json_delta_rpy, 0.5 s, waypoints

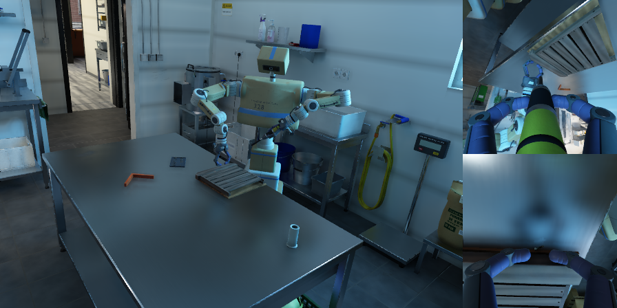R 387 -226 23, 11 14 -98, -80 60 0, 25, tips 0 -21 130, 0 20 131. L 393 31 262, 6 -75 -66, 98 15 -9, 25, tips 0 22 130, 0 -19 130. Base. Camera 2334 156 894, -92 -16 -37, -20 98 7

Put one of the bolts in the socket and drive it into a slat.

{"right": {"position": {"x": 2.8, "y": 5.4, "z": -21.3}, "rotation": {"roll": 0.1, "pitch": -0.1, "yaw": 0.0}, "thumb": {"thumb_x": 0.0, "thumb_y": -0.2, "thumb_z": 0.0}, "index": {"index_x": 0.0, "index_y": 0.3, "index_z": -0.1}}, "left": {"position": {"x": -0.3, "y": 0.2, "z": 0.6}, "rotation": {"roll": 0.1, "pitch": 0.0, "yaw": 0.0}, "grip": 0.08, "thumb": {"thumb_x": 0.0, "thumb_y": -19.9, "thumb_z": -11.9}, "index": {"index_x": 0.0, "index_y": 29.1, "index_z": -21.0}}}
